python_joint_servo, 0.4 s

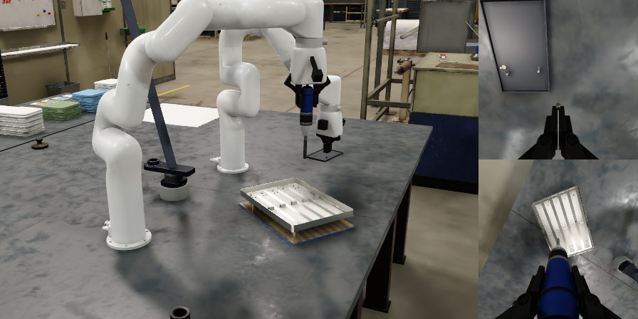R joints 60 16 -20 75 5 91 96, 452 49 1126, 0 -1 -100, -82 -57 1, 38. L joints -72 -1 41 146 -2 35 44, 384 532 835, -2 2 -100, 96 -27 -2, 2. Camera 911 -1338 1432, -42 85 -32, 90 44 -1
right.servo_j([1.055, 0.284, -0.357, 1.301, 0.089, 1.582, 1.682])
right.gripper.move(0.038)
left.servo_j([-1.264, -0.011, 0.719, 2.552, -0.029, 0.605, 0.770])
left.gripper.move(0.002)

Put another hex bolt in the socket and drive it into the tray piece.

right.servo_j([1.054, 0.284, -0.357, 1.296, 0.089, 1.585, 1.682])
right.gripper.move(0.001)
left.servo_j([-1.258, -0.120, 0.816, 2.629, 0.120, 0.559, 0.219])
left.gripper.move(0.000)
